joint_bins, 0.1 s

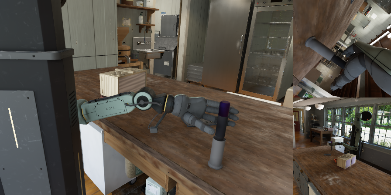R joints 101 -5 113 -3 -26 -88, -81 -565 152, -76 -64 -9, 64 -76 -9, 115, tips 20 -13 147, 27 125 149, 5 126 150, -16 127 146. Torso joints 586. Base. Camera -622 -312 425, 95 -3 -32, -3 -100 2

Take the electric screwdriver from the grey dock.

133 134 122 139 128 117 255 128 128 128 128 128 128 128 128 128 128 128 128 128 128 128 128
